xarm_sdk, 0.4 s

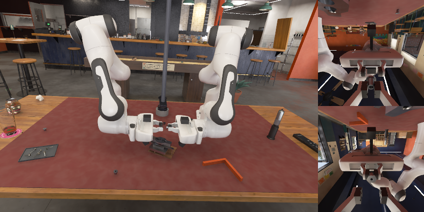R 492 -43 185, 0 100 0, -100 0 0, 30. L 490 7 180, 0 -100 0, 100 0 0, 11. Camera 1167 -93 597, -91 5 -41, 3 100 6
right.set_servo_cartesian([491.5, -43.3, 184.8, 46.2, 89.7, 136.1])
right.set_gripper_position(321)
left.set_servo_cartesian([490.0, 6.9, 180.4, -101.9, 89.9, 167.9])
left.set_gripper_position(113)

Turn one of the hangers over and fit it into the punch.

right.set_servo_cartesian([489.1, -25.7, 184.8, 16.9, 88.8, 106.7])
left.set_servo_cartesian([490.0, 7.0, 180.5, -99.5, 89.9, 170.2])
left.set_gripper_position(66)
